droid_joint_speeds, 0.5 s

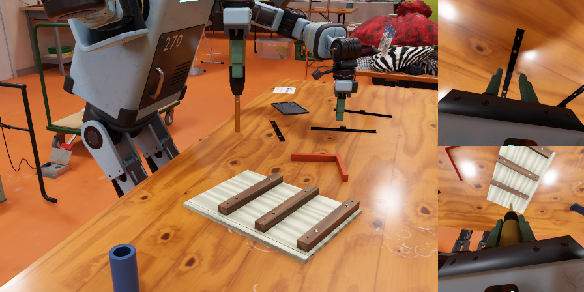R joints 131 65 -94 120 -77 97 37, 409 -307 297, 0 0 -100, 31 -95 0, 32. L joints 90 40 -81 86 -107 82 -121, 538 245 52, 0 0 -100, -22 98 0, 36. Torso joints 438. Base. Camera 730 -1104 471, -39 84 -37, 91 41 -2

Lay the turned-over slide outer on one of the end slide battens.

[0.00, 0.00, 0.00, 0.00, 0.00, 0.00, 0.00, 1.00, -0.09, -0.05, -0.04, -0.12, -0.06, -0.12, -0.06, 0.68, 0.000, 0.000, 0.000, 0.000]
